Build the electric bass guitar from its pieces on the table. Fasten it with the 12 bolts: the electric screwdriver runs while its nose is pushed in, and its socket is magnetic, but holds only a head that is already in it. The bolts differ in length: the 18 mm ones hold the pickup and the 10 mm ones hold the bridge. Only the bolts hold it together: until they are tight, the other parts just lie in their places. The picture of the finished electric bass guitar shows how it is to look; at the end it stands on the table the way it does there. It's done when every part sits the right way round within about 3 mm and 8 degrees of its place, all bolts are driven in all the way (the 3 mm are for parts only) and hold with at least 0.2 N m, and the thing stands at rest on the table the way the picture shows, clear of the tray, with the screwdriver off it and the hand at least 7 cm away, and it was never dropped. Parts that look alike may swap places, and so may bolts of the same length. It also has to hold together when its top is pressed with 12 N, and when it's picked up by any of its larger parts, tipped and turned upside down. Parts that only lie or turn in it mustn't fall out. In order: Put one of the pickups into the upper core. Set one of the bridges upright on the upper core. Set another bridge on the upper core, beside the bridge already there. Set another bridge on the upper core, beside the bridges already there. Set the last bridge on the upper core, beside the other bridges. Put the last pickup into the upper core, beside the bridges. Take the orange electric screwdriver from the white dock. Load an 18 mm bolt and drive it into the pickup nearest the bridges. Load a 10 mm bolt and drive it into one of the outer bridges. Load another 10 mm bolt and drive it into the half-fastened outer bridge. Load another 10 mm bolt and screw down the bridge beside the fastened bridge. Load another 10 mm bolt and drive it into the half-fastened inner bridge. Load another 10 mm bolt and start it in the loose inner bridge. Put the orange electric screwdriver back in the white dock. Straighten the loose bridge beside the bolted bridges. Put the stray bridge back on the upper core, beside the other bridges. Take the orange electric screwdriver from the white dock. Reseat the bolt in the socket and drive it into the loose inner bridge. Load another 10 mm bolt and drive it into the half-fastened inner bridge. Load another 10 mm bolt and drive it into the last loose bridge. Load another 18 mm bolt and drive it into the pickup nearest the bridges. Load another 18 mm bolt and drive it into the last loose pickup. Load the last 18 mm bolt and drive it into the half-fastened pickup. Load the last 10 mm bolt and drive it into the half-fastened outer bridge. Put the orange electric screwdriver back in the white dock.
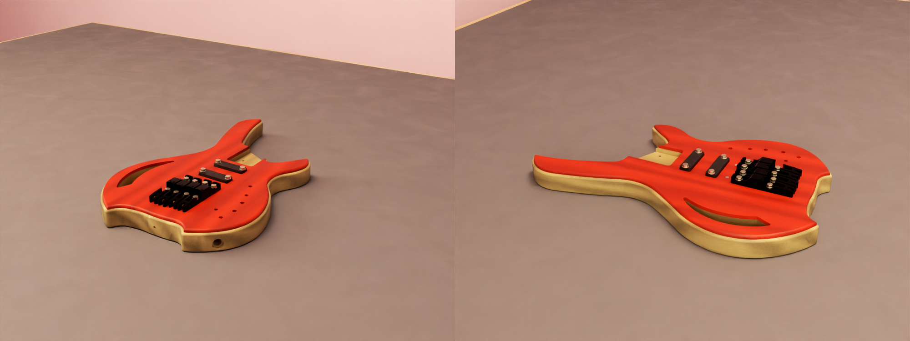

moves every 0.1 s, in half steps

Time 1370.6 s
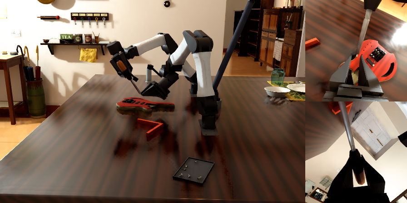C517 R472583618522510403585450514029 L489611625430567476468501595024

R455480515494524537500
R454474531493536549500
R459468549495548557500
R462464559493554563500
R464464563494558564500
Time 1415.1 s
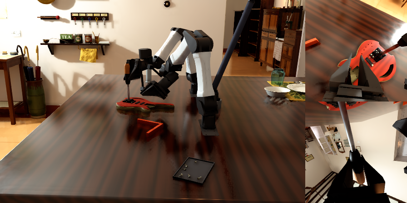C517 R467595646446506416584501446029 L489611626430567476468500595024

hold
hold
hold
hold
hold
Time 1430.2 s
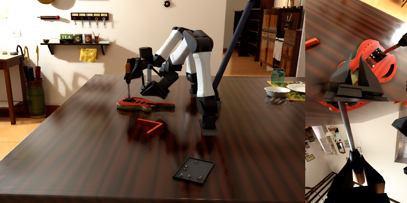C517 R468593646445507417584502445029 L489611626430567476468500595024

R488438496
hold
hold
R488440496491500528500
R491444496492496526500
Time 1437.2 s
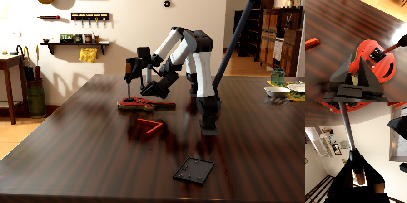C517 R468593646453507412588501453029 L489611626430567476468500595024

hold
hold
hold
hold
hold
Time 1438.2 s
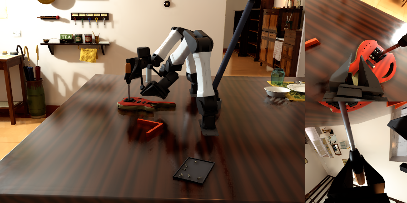C517 R468593646453507412588501453029 L489611626430567476468500595024

hold
hold
hold
hold
hold
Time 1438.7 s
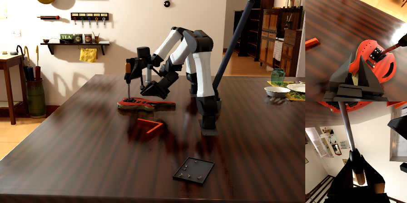C517 R468593646453507412588501453029 L489611626430567476468500595024

hold
hold
hold
hold
hold
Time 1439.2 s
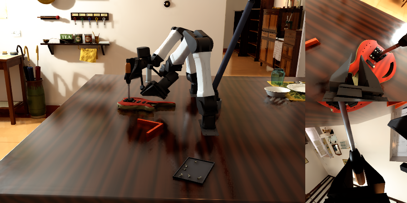C517 R468593646453507412588501453029 L489611626430567476468500595024

hold
hold
hold
hold
hold
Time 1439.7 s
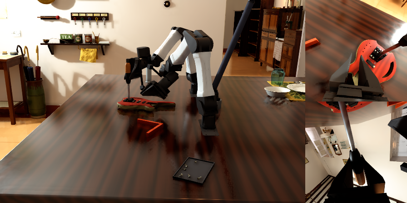C517 R468593646453507412588501453029 L489611626430567476468500595024

hold
hold
hold
hold
hold
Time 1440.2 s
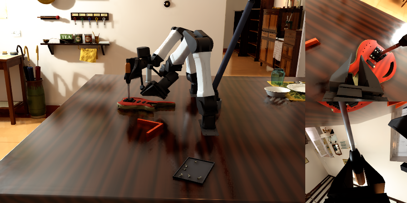C517 R468593646453507412588501452029 L489611626430567476468500595024

hold
hold
hold
hold
hold
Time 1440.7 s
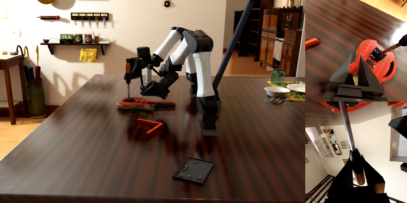C517 R468593646453507412588501453029 L489611626430567476468500595024

hold
hold
hold
hold
hold
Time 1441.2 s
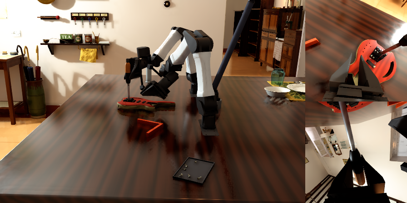C517 R468593646453507412588501453029 L489611626430567476468500595024

hold
hold
hold
hold
hold
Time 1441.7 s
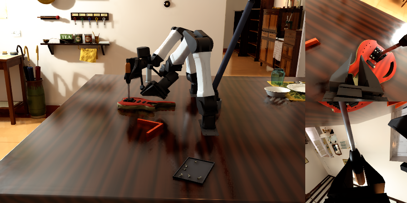C517 R468593646453507412588501453029 L489611626430567476468500595024

hold
hold
hold
hold
hold
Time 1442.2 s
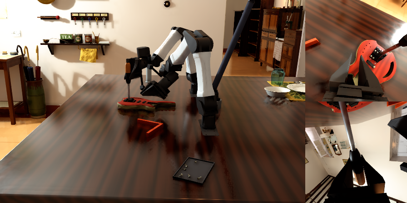C517 R468593646453507412588501453029 L489611626430567476468500595024

hold
hold
hold
hold
hold
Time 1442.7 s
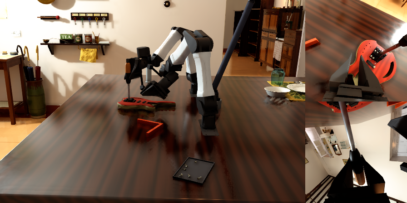C517 R468593646453507412588500453029 L489611626430567476468500595024

hold
hold
hold
hold
hold
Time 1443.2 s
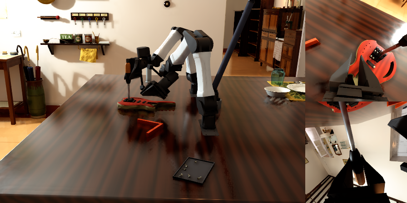C517 R468593646453507412588501453029 L489611626430567476468500595024

hold
hold
hold
hold
hold
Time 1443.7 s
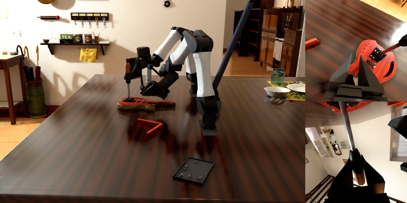C517 R468593646453507412588500453029 L489611626430567476468500595024

hold
hold
hold
hold
hold
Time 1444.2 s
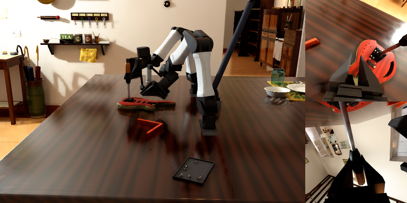C517 R468593646453507412588500453029 L489611626430567476468500595024

hold
hold
hold
hold
hold
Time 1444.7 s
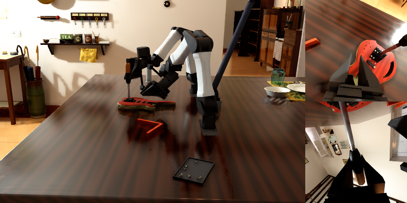C517 R468593646453507412588501453029 L489611626430567476468500595024

hold
hold
hold
hold
hold
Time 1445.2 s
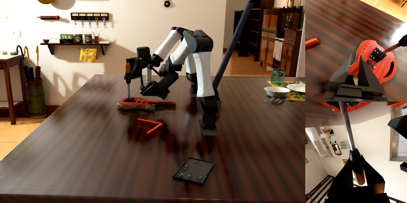C517 R468593646453507412588501453029 L489611626430567476468500595024

hold
hold
hold
hold
hold
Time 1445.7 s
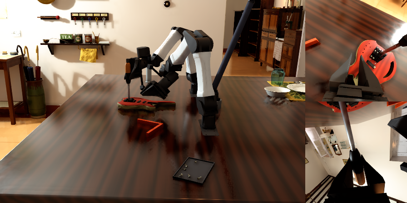C517 R468593646453507412588500453029 L489611626430567476468500595024

hold
hold
hold
hold
hold
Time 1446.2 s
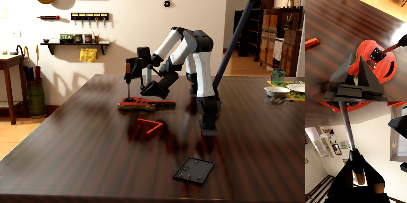C517 R468593646453507412588500453029 L489611626430567476468500595024

hold
hold
hold
hold
hold
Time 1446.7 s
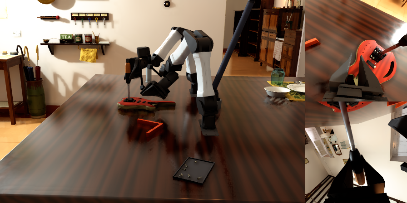C517 R468593646453507412588500453029 L489611626430567476468500595024

hold
hold
hold
hold
hold
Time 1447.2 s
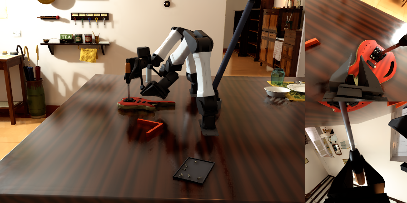C517 R468593646453507412588501453029 L489611626430567476468500595024

hold
hold
hold
hold
hold
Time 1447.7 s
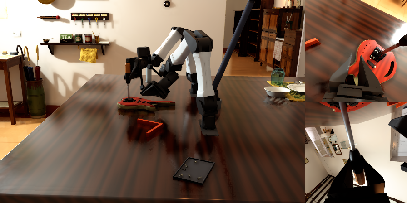C517 R468593646453507412588501452029 L489611626430567476468500595024

hold
hold
hold
hold
hold
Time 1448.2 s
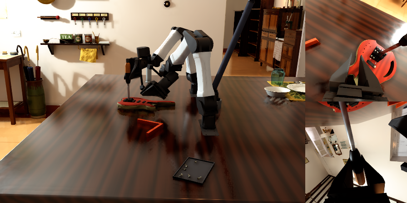C517 R468593646453507412588501452029 L489611626430567476468500595024

hold
hold
hold
R493462495495498521500
R498478496498498513500
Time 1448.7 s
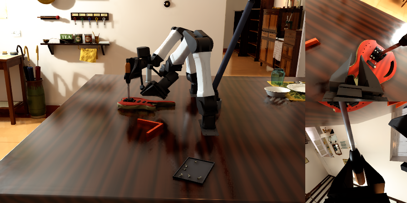C517 R468593646453507412588501453029 L489611626430567476468500595024

R498486496499498509500
hold
hold
hold
hold
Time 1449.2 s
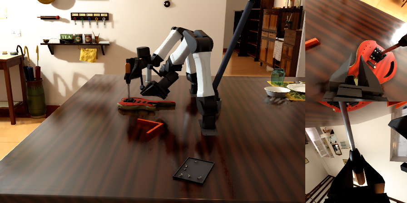C517 R468594646453508412588500453029 L489611626430567476468500595024

R495482497
R493482495
R493484495
hold
R495484497
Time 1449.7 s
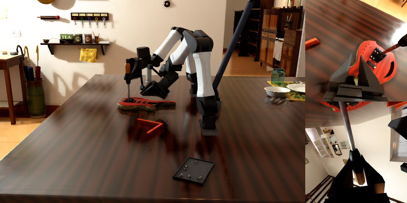C517 R468594646453508412588500453029 L489611626430567476468500595024

R495484497
hold
hold
hold
hold
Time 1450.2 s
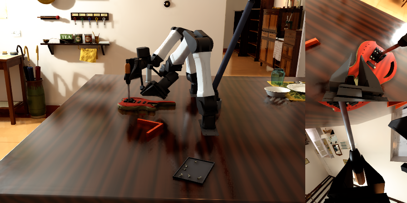C517 R468595646453508412588500453029 L489611626430567476468500595024

hold
hold
hold
hold
hold
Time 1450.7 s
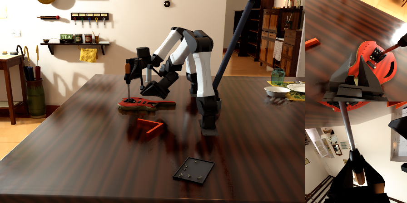C517 R468595646453508412588499453029 L489611626430567476468500595024

hold
hold
hold
hold
hold
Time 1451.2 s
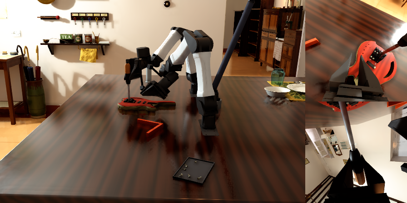C517 R468595646453508412588499453029 L489611626430567476468500595024

hold
hold
hold
hold
hold
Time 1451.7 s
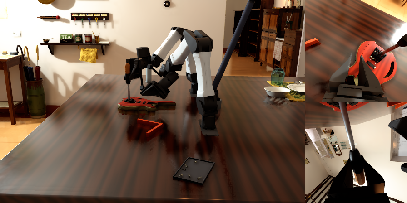C517 R468595646453508412588499453029 L489611626430567476468500595024

hold
hold
hold
hold
hold
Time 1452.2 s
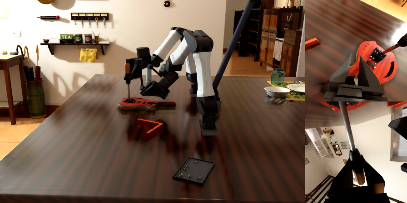C517 R468595646453508412588500453029 L489611626430567476468500595024

hold
hold
hold
hold
hold
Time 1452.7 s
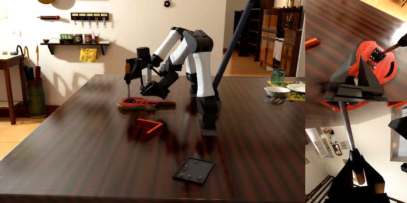C517 R468595646453508412588500453029 L489611626430567476468500595024

hold
hold
hold
hold
hold
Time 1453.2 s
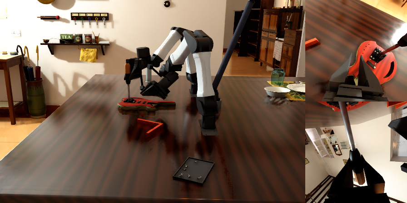C517 R468594646453508412588500453029 L489611626430567476468500595024

hold
hold
hold
hold
hold
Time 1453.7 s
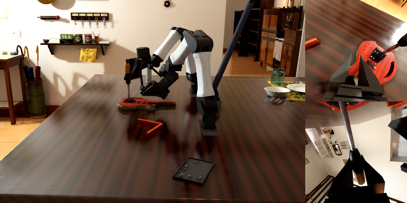C517 R468594645453508412588500453028 L489611626430567476468500595024

hold
hold
hold
hold
hold
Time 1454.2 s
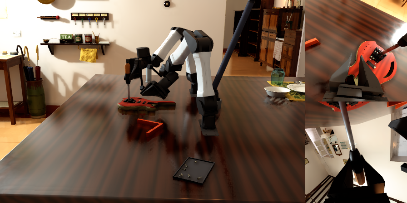C517 R468594646453508412588500453028 L489611626430567476468500595024

hold
hold
hold
hold
hold
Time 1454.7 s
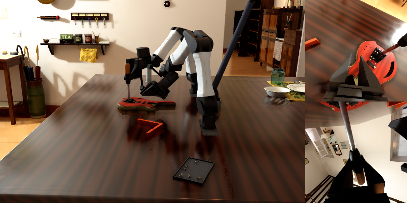C517 R468594646453508412588500453028 L489611626430567476468500595024

hold
hold
hold
hold
hold
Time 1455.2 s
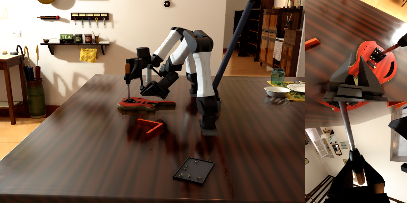C517 R468594646453508412588500453028 L489611626430567476468500595024

hold
hold
hold
hold
hold
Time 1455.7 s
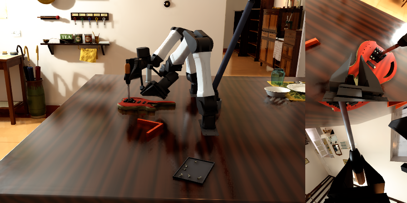C517 R468594646453508412588500453028 L489611626430567476468500595024

hold
hold
hold
hold
hold
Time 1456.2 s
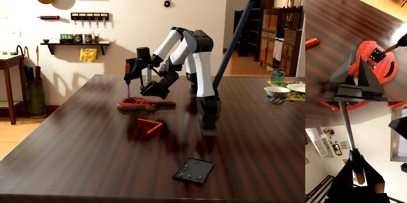C517 R468594646453508412588500453028 L489611626430567476468500595024

hold
hold
hold
hold
hold
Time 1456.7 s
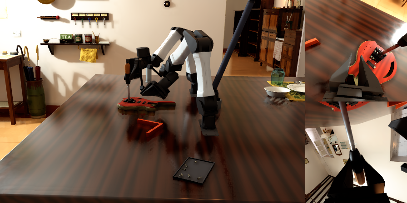C517 R468594646453508412588500453028 L489611626430567476468500595024

hold
hold
hold
hold
hold
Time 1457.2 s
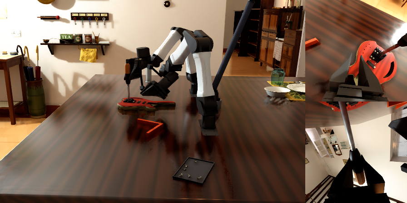C517 R468595646453508412588500453028 L489611626430567476468500595024

hold
hold
hold
hold
hold
